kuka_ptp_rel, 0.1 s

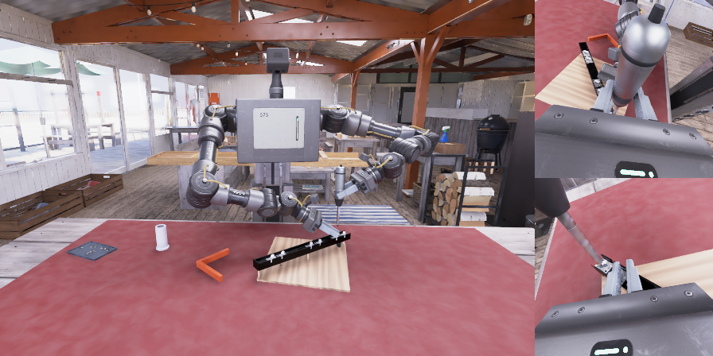R joints 55 11 -106 104 3 -34 -120, 400 170 74, 30 83 -47, 94 -34 -1, 11. L joints 52 67 -64 126 -43 23 -127, 373 186 217, -8 -87 -48, -100 9 0, 35. Torso joints 746. Base. Camera 1359 -188 527, -96 11 -24, 11 99 0

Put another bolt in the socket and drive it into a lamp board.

L: PTP_REL {A1 -0.11, A2 -0.03, A3 -0.05, A4 -0.04, A5 0.04, A6 -0.06, A7 -0.13}
L: GRIP(0.5)
